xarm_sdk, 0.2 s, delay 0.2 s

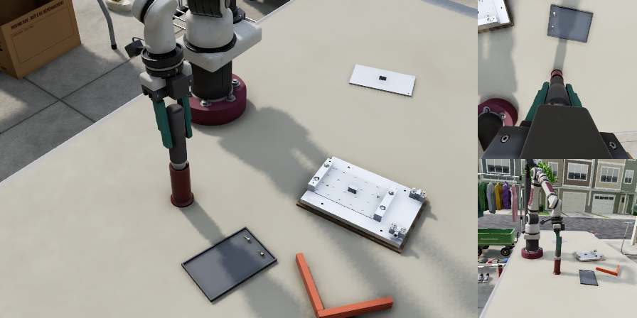R 164 -276 172, 13 -3 -99, -17 -98 0, 33. Camera 716 -785 821, -45 57 -69, 77 63 1
arm.set_servo_cartesian([164.1, -276.2, 172.0, 179.7, -7.8, -9.9])
arm.set_gripper_position(355)

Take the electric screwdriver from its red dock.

arm.set_servo_cartesian([164.7, -276.8, 192.9, 180.0, -7.8, -10.0])
arm.set_gripper_position(0)
